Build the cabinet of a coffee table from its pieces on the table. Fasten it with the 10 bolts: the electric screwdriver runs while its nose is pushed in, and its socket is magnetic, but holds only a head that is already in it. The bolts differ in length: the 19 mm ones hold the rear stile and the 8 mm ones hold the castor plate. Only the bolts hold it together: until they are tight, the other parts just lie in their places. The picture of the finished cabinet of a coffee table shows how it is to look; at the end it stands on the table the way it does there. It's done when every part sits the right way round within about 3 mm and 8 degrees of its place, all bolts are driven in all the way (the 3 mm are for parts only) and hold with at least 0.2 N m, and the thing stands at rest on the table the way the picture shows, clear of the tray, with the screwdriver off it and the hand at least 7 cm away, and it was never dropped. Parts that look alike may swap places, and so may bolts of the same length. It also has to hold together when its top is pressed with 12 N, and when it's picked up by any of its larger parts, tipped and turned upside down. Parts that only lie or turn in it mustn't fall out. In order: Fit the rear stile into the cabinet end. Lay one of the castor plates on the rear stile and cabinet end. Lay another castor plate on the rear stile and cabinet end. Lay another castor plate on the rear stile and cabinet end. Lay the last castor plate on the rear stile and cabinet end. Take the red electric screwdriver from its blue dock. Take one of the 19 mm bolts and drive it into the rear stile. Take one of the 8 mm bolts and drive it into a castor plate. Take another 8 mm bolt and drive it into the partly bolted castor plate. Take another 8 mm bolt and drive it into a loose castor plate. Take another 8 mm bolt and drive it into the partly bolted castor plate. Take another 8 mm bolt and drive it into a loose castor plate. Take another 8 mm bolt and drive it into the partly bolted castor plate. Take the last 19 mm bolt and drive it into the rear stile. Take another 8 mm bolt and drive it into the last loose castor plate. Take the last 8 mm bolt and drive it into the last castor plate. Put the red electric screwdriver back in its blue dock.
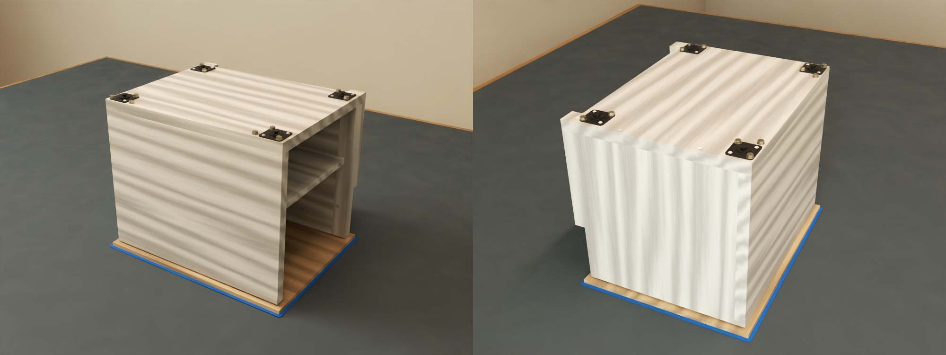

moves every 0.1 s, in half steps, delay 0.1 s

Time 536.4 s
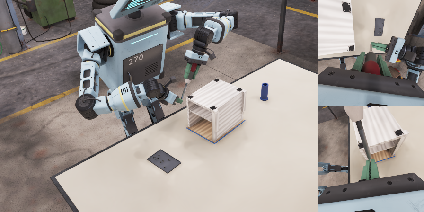C536 R503763623558569543560500420002e396740593 L515735631462589474416455470035e575700712

L497500500458592472500e501510498
L499500502475556484500
L502498501508482506500
L502498501532428523500
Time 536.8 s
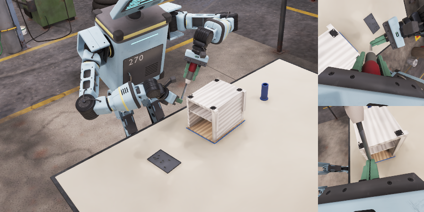C536 R503763623558569543560500420001e396740593 L515736632462588473408462505035e575701712

L502500501540410527500
L502500501542408528500
L500498500542408528500e499480502
L500498500534426522500
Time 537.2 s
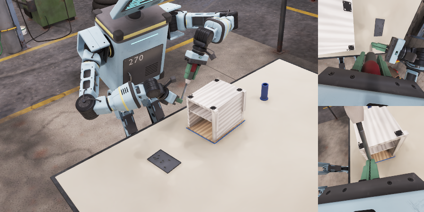C536 R503763623558569543560500420001e396740593 L515736631462588473433453442035e575700712

L500498500517464510500
hold
hold
L502498501500500500500
hold
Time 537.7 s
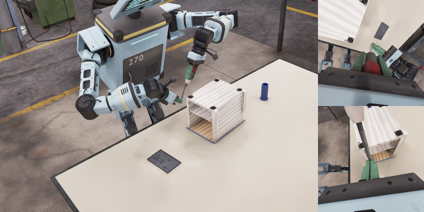C536 R503763623558569543560500420002e396740593 L515736631462589474453457423035e575697712

hold
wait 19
R500502500500500500514
R500502500500500500510
L502496501
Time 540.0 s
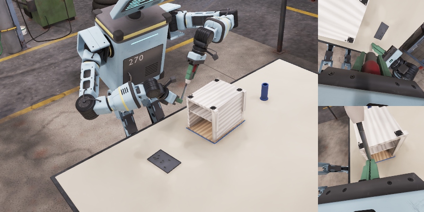C536 R503763623558569543560500420006e396740593 L515736631462589474454457423035e575697712

hold
R498496499 L502496501
R494490495 L503490502
R485484489497498500500 L507482507501500498500
